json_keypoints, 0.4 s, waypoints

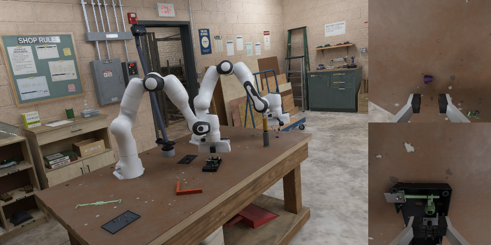R 434 32 44, 3 -6 -100, 88 47 -1, 26. L 524 664 69, -1 0 -100, -64 -77 0, 27. Camera 1510 -1163 643, -73 66 -21, 69 72 -13
{"right": {"points": [430.7, 39.7, 163.4, 413.7, 21.0, 43.9, 454.0, 42.7, 43.6]}, "left": {"points": [524.7, 663.4, 189.4, 509.1, 645.7, 69.5, 539.1, 681.6, 69.4]}}

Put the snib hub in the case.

{"left": {"points": [522.0, 662.7, 183.5, 514.5, 640.4, 63.5, 528.4, 685.0, 63.5]}}
